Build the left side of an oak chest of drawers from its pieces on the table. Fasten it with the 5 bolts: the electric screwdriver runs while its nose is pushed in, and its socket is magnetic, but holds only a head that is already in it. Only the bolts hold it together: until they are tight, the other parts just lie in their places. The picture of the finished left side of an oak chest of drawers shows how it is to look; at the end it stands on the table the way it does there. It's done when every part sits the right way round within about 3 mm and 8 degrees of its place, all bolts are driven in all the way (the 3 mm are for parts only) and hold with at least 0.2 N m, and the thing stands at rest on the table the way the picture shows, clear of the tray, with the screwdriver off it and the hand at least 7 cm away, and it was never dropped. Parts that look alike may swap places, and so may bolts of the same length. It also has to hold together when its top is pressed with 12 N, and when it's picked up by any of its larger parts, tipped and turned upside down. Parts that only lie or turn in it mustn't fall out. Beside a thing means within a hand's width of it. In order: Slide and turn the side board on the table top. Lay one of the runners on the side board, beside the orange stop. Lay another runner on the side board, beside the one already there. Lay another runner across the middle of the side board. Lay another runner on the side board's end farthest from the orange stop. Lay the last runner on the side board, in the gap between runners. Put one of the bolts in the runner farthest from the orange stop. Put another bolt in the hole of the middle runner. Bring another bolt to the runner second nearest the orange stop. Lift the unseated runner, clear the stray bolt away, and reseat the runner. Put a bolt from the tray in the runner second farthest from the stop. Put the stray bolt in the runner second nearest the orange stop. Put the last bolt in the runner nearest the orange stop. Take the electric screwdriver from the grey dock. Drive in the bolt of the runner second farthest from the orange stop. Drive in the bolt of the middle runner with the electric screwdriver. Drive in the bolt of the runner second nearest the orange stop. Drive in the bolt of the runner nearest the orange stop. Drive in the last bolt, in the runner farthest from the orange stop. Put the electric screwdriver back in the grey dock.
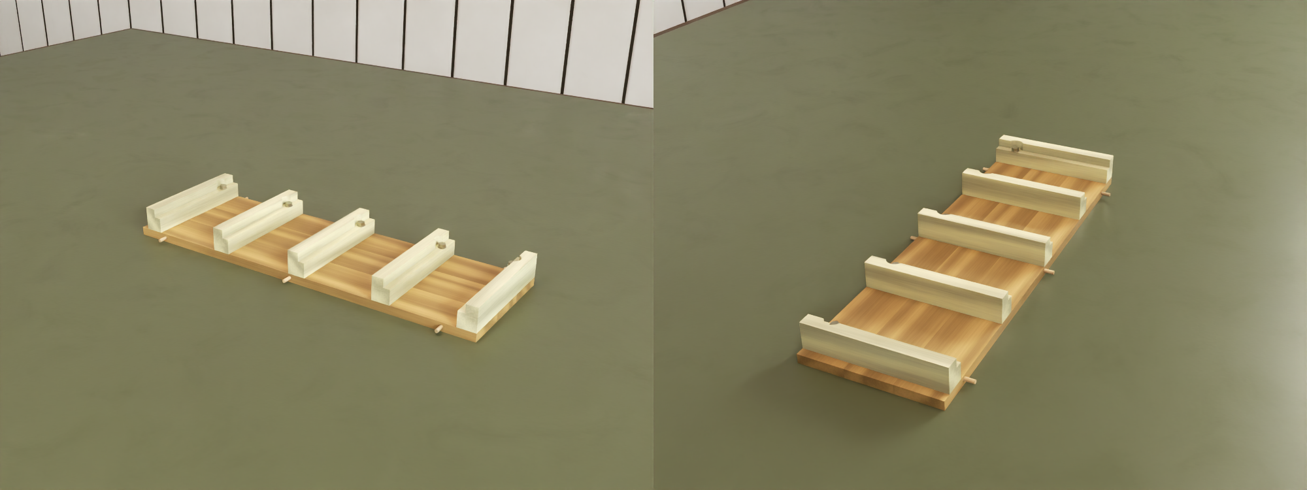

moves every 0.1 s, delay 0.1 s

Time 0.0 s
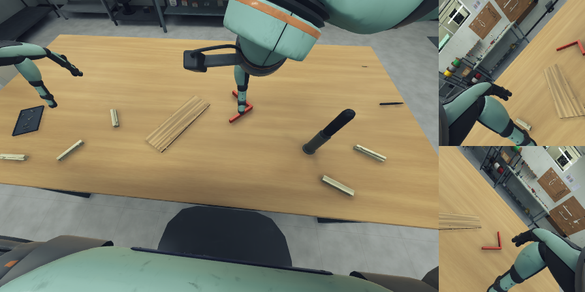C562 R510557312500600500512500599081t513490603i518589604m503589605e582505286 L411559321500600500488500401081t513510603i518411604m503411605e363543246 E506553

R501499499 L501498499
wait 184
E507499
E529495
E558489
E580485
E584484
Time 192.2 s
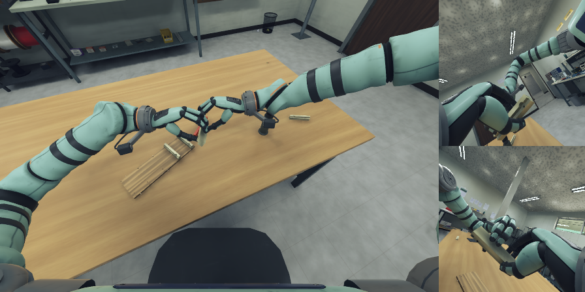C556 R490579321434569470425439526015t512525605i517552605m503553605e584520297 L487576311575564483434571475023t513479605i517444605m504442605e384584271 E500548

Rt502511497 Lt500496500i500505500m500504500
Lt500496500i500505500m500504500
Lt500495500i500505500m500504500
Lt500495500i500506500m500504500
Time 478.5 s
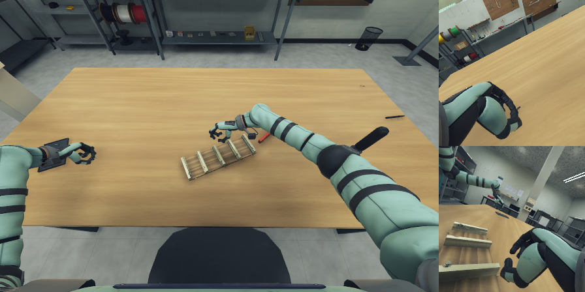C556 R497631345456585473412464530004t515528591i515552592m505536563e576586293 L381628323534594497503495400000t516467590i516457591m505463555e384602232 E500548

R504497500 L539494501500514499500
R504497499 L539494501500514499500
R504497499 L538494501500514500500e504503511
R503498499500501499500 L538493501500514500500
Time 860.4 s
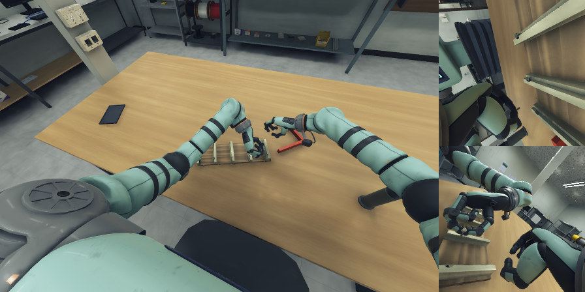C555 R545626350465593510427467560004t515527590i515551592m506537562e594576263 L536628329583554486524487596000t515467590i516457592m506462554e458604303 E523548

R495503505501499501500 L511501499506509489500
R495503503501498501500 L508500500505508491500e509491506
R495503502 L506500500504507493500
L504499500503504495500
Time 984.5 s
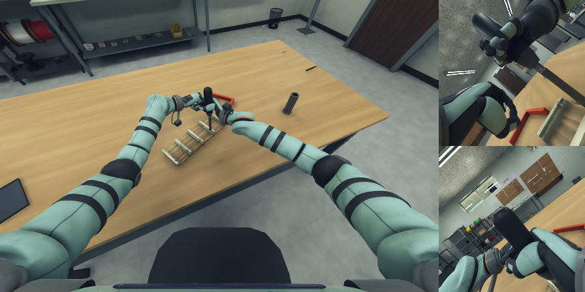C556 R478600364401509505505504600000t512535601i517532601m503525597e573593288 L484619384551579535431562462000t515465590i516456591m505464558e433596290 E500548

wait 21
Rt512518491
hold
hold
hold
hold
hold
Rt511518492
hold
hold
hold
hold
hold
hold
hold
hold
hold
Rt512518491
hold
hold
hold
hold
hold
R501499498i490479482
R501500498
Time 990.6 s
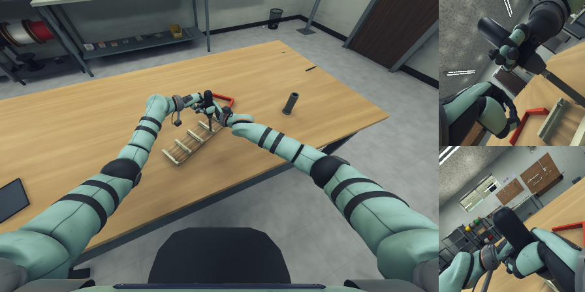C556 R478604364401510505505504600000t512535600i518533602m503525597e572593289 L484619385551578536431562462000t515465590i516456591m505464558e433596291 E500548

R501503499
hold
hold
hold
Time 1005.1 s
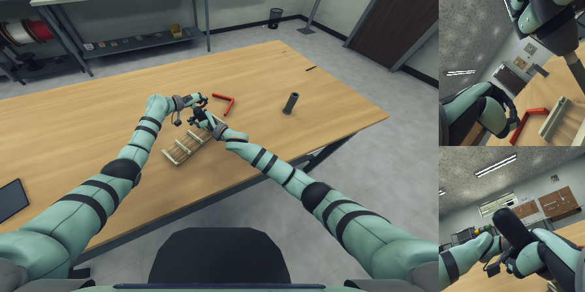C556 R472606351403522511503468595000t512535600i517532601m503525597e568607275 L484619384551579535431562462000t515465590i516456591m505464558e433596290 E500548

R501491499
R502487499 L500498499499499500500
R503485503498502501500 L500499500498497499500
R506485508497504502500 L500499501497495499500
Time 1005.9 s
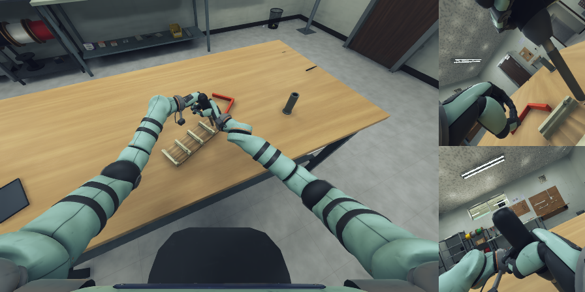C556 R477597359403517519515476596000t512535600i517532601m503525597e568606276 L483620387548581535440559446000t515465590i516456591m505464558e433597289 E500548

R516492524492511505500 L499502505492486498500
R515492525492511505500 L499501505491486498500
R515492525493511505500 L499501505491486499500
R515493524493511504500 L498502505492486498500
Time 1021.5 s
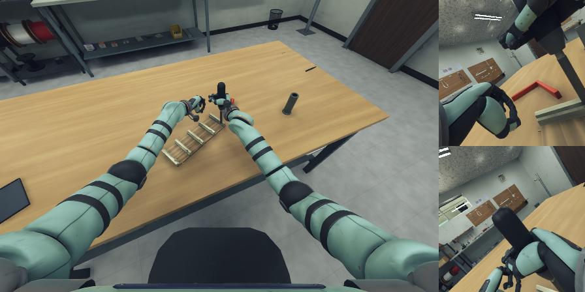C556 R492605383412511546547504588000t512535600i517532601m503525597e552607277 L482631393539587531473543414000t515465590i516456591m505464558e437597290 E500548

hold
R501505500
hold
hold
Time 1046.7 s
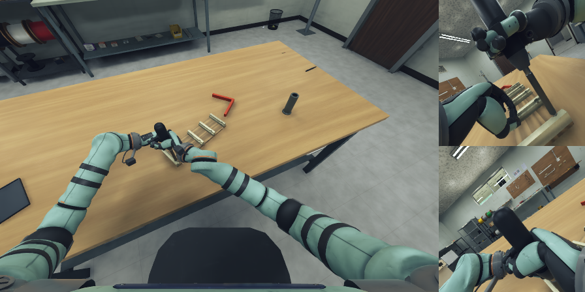C556 R443603325401510495495503600000t511536600i517532601m503524597e549614266 L449630338547588508435540436000t515465590i516456591m505464558e395608251 E500548

hold
R501502499
hold
R501501499
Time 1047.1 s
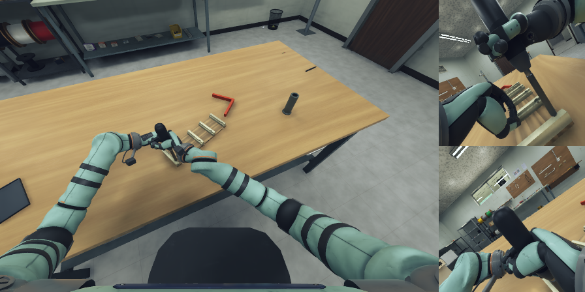C556 R443604325401510495495503600000t511536600i517532601m503524597e549614266 L449630339547588508435540436000t515465590i516456591m505464558e396608252 E500548

hold
hold
hold
hold
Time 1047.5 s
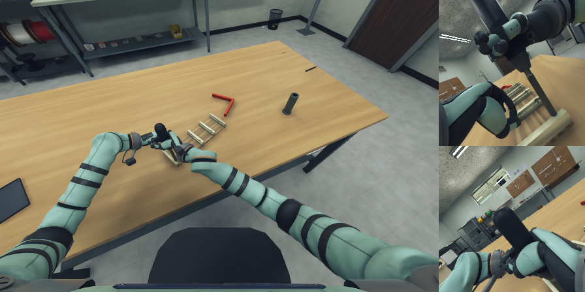C556 R443604325401510495495503600000t511536600i517532601m503524597e549614266 L449630338547588508435540436000t515465590i516456591m505464558e396608251 E500548

hold
hold
hold
hold
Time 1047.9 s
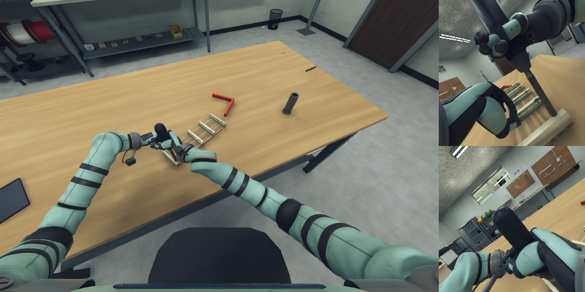C556 R443604325401510495495503600000t511536600i517532601m503524597e549614266 L449630338547588508435540436000t515465590i516456591m505464558e396608251 E500548

Ri490480483
hold
hold
hold
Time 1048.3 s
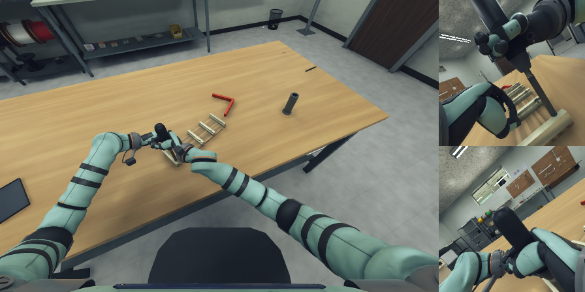C556 R443604325401510495495503600000t511536600i517532601m503524597e549614266 L449630338547588508435540436000t515465590i516456591m505464558e396608251 E500548

hold
hold
hold
hold
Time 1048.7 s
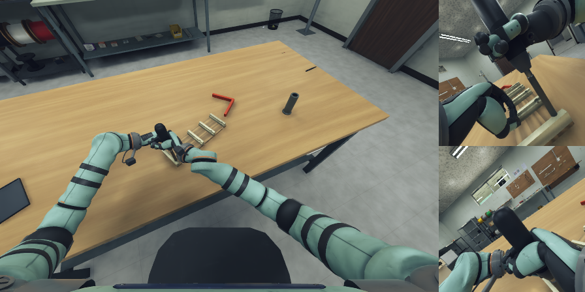C556 R443604325401510495495503600000t511536600i517532601m503524597e549614266 L449630338547588508435540436000t515465590i516456591m505464558e396608251 E500548

hold
hold
hold
hold
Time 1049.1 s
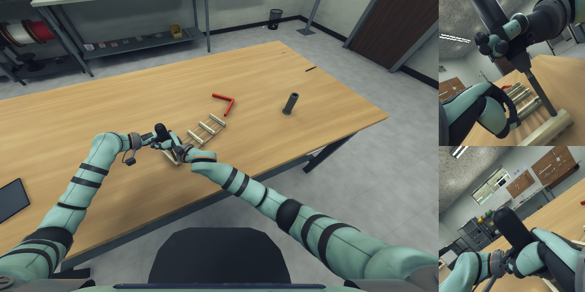C556 R443604325401510495495503600000t511536600i517532601m503524597e549614266 L449630338547588508435540436000t515465590i516456591m505464558e396608251 E500548

hold
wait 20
R501501499
hold
R501502500
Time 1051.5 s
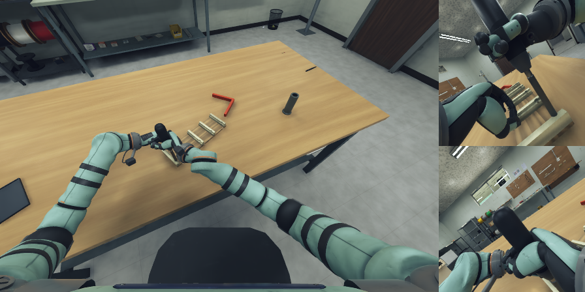C556 R443604325401510495495503600000t511536600i517532601m503524597e549614266 L449630338547588508435540436000t515465590i516456591m505464558e396608251 E500548

hold
R501503499
hold
R500503499
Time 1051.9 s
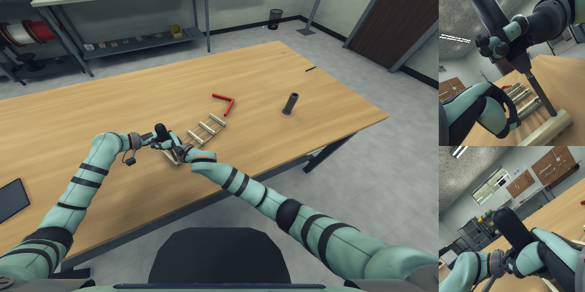C556 R443604325401510495495503600000t511536600i517532601m503524597e549614266 L449630338547588508435540436000t515465590i516456591m505464558e396608251 E500548

hold
R501503500
hold
R501503499
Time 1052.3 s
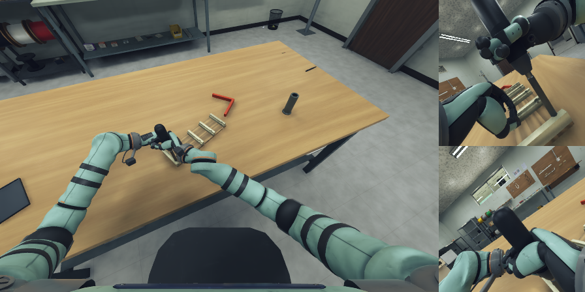C556 R443605325401510495495503600000t511536600i517532601m503524597e549614266 L449630339547588508435540436000t515465590i516456591m505464558e396608252 E500548

R501503499
R501504499
hold
R502505500
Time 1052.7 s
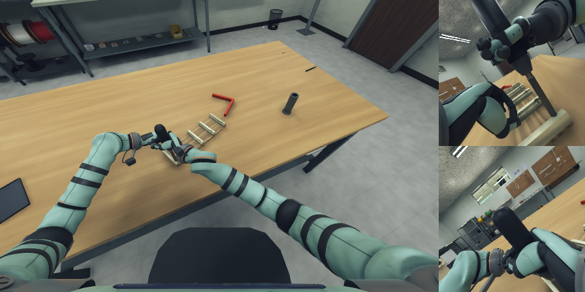C556 R442605325401511495495503600000t511536600i517532601m503524597e548614266 L449630339547588508435540436000t515465590i516456591m505464558e395608252 E500548

R502505500
R501506500
hold
R501506500t505522488i495490494
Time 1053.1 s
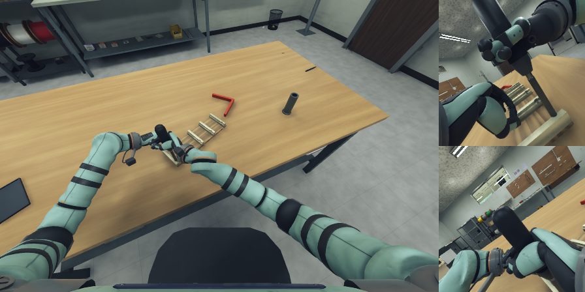C556 R442605325401511495495503600000t511536600i517532601m503524597e548614267 L449630339547588508435540436000t515465590i516456591m505464558e395608252 E500548

hold
R501507500t505521488
hold
R502507500
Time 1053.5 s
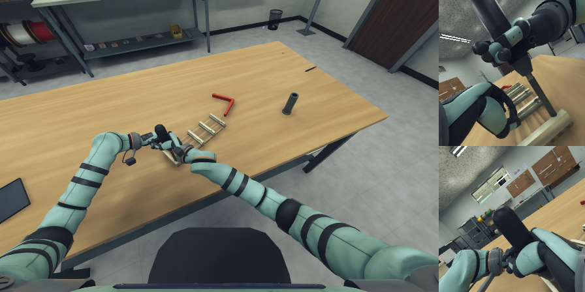C556 R442606325401512495495503600000t512539599i519535603m503525597e548614267 L449630339547588508435540436000t515465590i516456591m505464558e395608252 E500548

R502507500
hold
hold
hold
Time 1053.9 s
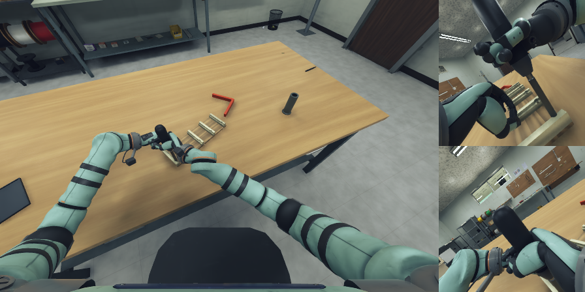C556 R442606325401512495495503600000t512539599i519536603m503525597e548614267 L449630339547588508435540436000t515465590i516456591m505464558e395608252 E500548

hold
hold
hold
hold
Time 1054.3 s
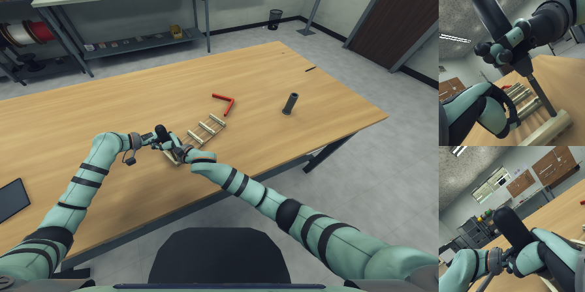C556 R442606325401512495495503600000t512539599i519535603m503525597e549614267 L449630339547588508435540436000t515465590i516456591m505464558e395608252 E500548

Rt505518490
hold
hold
hold
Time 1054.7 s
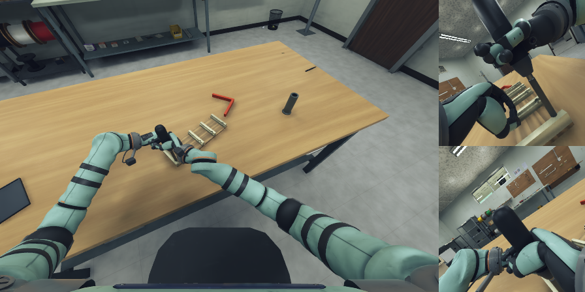C556 R443606325401512495495503600000t512539599i519536603m503525597e549614267 L449630339547588508435540436000t515465590i516456591m505464558e395608252 E500548

hold
hold
hold
hold
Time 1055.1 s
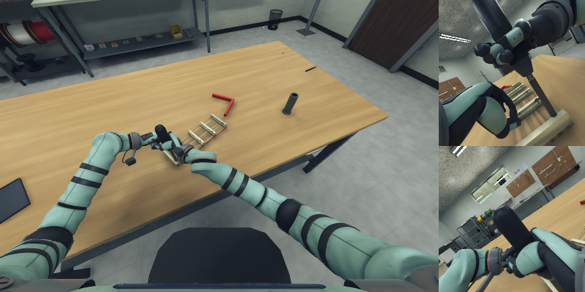C556 R443606325401512495495503600000t512539599i519536603m503525597e549614267 L449630339547588508435540436000t515465590i516456591m505464558e395608252 E500548

hold
hold
hold
hold
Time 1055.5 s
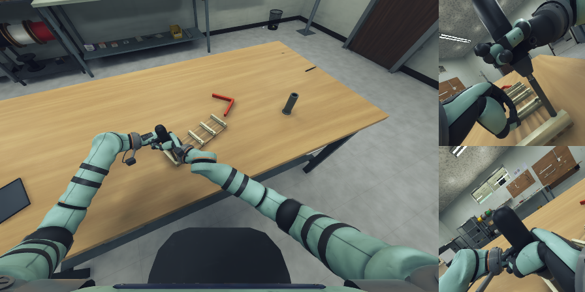C556 R443606325401512495495503600000t512539599i519536603m503525597e549614267 L449630339547588508435540436000t515465590i516456591m505464558e395608252 E500548

hold
hold
hold
hold
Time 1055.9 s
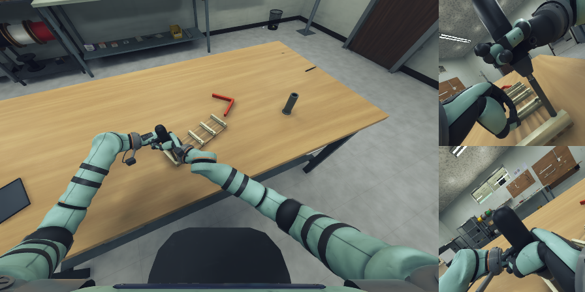C556 R443606325401512495495503600000t512539599i519536603m503525597e549614267 L449630339547588508435540436000t515465590i516456591m505464558e395608252 E500548

hold
hold
R501504500
R501503500
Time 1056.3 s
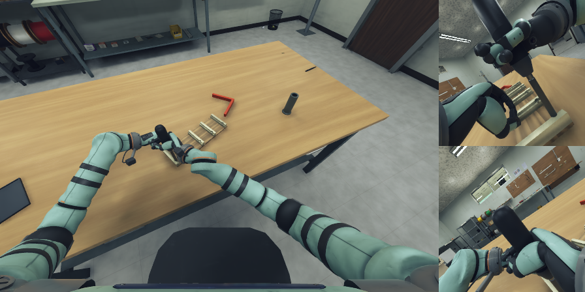C556 R443606325401512495495503600000t512539599i519536603m503525597e549614267 L449630339547588508435540436000t515465590i516456591m505464558e395608252 E500548

R501500500
R502498500
R503497501498501504500
R505497503496501506500e504499502
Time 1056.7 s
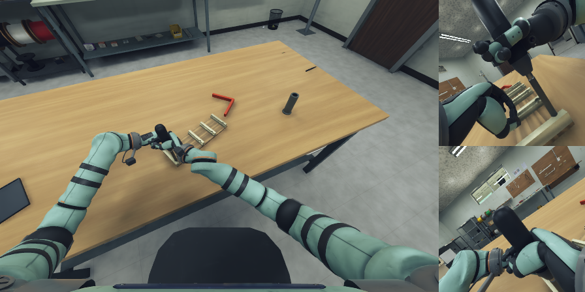C556 R443605325401511495495503600000t512539599i519536603m503525597e549614266 L449630339547588508435540436000t515465590i516456591m505464558e396608251 E500548

R508497507494500507500
R511498510492500508500
R512499511491500510500 L501499499
R512500511491500510500
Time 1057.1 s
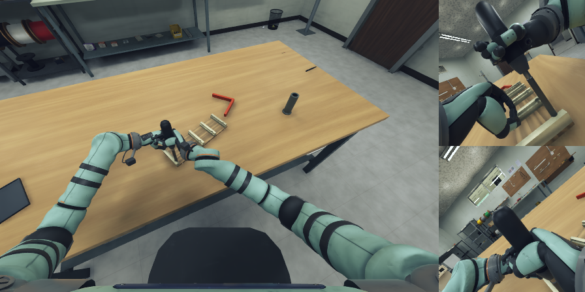C556 R446604328400502495495511599000t512539599i519536603m503525597e551613268 L449630338547588508435540436000t515465590i516456591m505464558e395608251 E500548

R513500511491500509500
R513501511491500509500
R511501510491500508500
R509499508493500507500
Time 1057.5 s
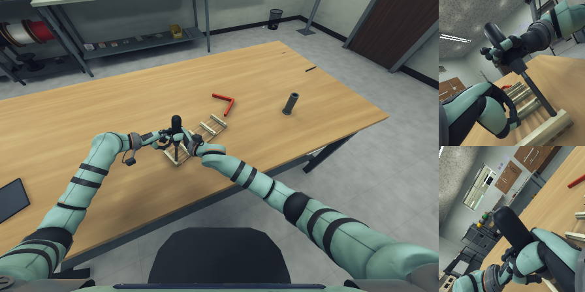C556 R451603333401488495493524597000t512539599i519536603m503525597e555612271 L449630338547588508435540436000t515465590i516456591m505464558e395608251 E500548

R506497505
R503494501499501502500
R502493500
R502495499
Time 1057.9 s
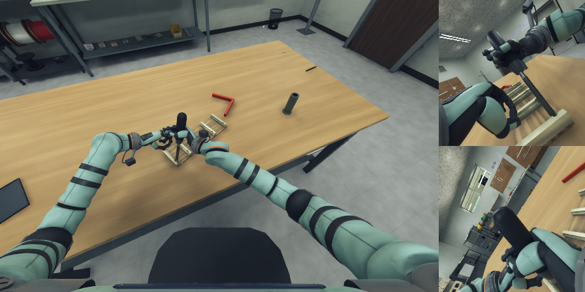C556 R453603336402481497491530595000t512539599i519535603m503525597e557611271 L449630338547588508435540436000t515465590i516456591m505464558e395608251 E500548

R502497499
hold
hold
hold
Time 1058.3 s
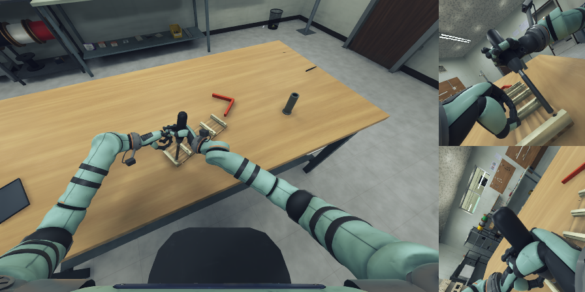C556 R454602336402480497491530595000t512539599i519535603m503525597e557611271 L449630338547588508435540436000t515465590i516456591m505464558e395608251 E500548

hold
hold
hold
hold
hold
hold
hold
hold
hold
hold
hold
hold
hold
hold
hold
hold
hold
hold
hold
hold
hold
hold
hold
hold
hold
hold
hold
Rt505519489
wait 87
R501496499
R501494499
R501491500
R501488500
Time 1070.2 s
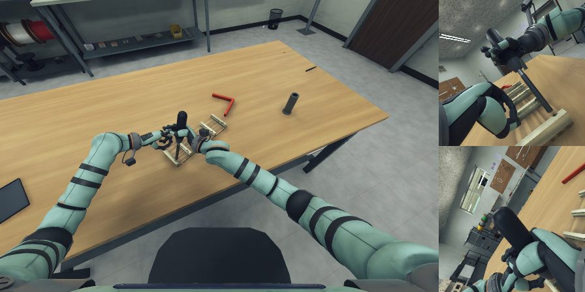C556 R454601336402480497491530595000t512539599i519535603m503525597e557611271 L449630338547588508435540436000t515465590i516456591m505464558e396608251 E500548

R501486499
R501486499
R501489499
R501492498
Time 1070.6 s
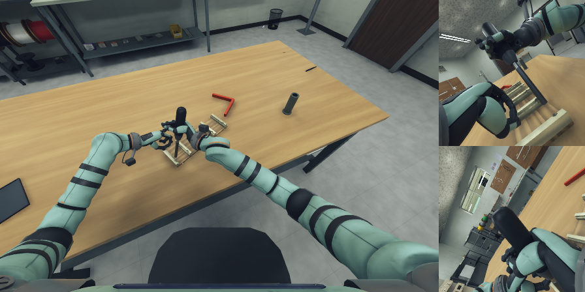C556 R454596336402480497491530595000t512539599i519535603m503525597e557611272 L449630338547588508435540436000t515465590i516456591m505464558e395608251 E500548

hold
hold
R501498499
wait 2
Ri494488493 B500499500
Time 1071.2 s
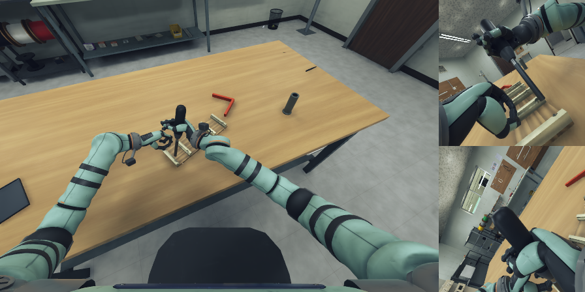C556 R454595336402480497491530595000t512539599i519535603m503525597e557610272 L449630338547588508435540436000t515465590i516456591m505464558e396608251 E500548

B503494500
B507485500
Ri493486492 L503498500500500500500 B511474500
L505498501 B515465500
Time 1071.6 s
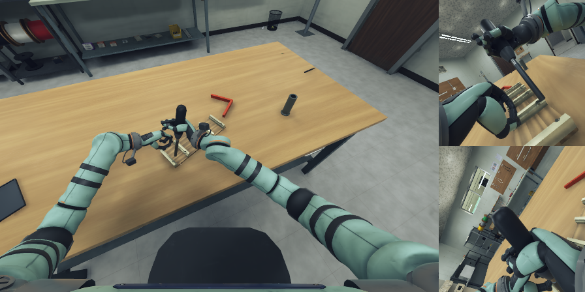C556 R455595336402481497491530595000t512539598i519536603m503525597e558611273 L450630339548588508435541436000t515465590i516456591m505464558e396608251 E500548

B519457500
B522450500
B525445500
B526443500
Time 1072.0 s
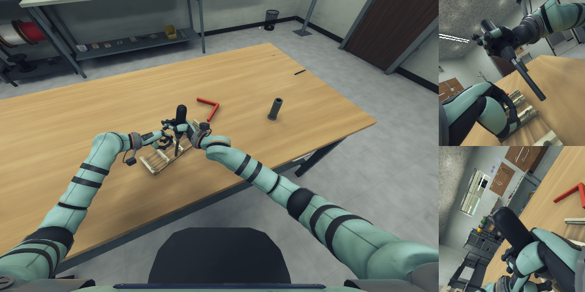C556 R454595336402480497491530595000t512539598i519536603m503525597e555610271 L449630338547588508435541436000t515465590i516456591m505464558e393608250 E500548

B526442500
B525442501
B524444501
B522449500
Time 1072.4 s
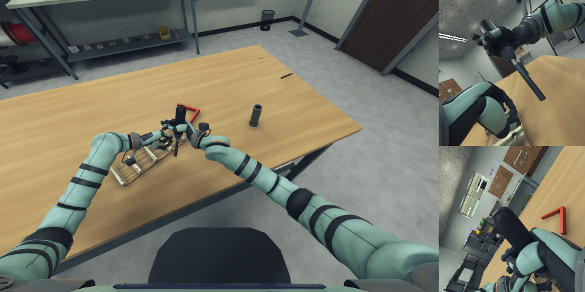C556 R454595336402480497491530595000t512539598i519536603m503525597e554610271 L449630338547588508435541436000t515465590i516456591m505464558e392608249 E500548

B520456500
B516464500
B512474500
B508484500
